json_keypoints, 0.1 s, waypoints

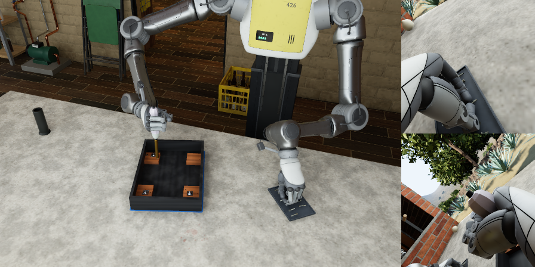R 560 -264 208, -8 100 2, 100 8 5, 0, tips 23 66 114, 22 44 69, 6 44 69, -10 40 64. L 614 146 4, 3 -4 -100, -84 -55 0, 0, tips 18 -41 121, 19 -60 122, 7 -47 79, -11 -43 70. Base. Camera 1455 127 863, -77 -25 -59, -32 95 0
{"right": {"points": [569.0, -383.7, 205.8, 549.6, -264.9, 207.8, 569.5, -263.3, 208.8], "thumb": [22.9, 65.6, 114.1], "index": [22.3, 44.5, 69.3], "middle": [6.5, 43.6, 69.2], "ring": [-10.3, 40.0, 64.3]}, "left": {"points": [610.0, 151.1, 124.3, 605.5, 140.6, 4.4, 622.2, 151.5, 4.5], "thumb": [18.2, -41.3, 121.1], "index": [19.3, -60.2, 121.9], "middle": [7.1, -46.8, 78.7], "ring": [-10.9, -43.4, 70.5]}, "base": [0.0, 0.0, 0.000]}

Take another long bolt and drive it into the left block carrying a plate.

{"right": {"points": [568.9, -384.2, 202.2, 549.5, -265.4, 205.5, 569.4, -263.8, 206.3], "thumb": [24.0, 68.9, 111.1], "index": [23.2, 50.6, 62.5], "middle": [5.5, 48.6, 65.2], "ring": [-10.9, 47.6, 57.8]}, "left": {"points": [610.9, 150.0, 124.2, 605.7, 140.0, 4.3, 622.9, 151.1, 4.4], "thumb": [18.5, -45.5, 120.4], "index": [20.2, -56.9, 121.2], "middle": [7.0, -46.8, 75.8], "ring": [-10.9, -43.4, 69.0]}, "base": [0.0, 0.8, 0.000]}
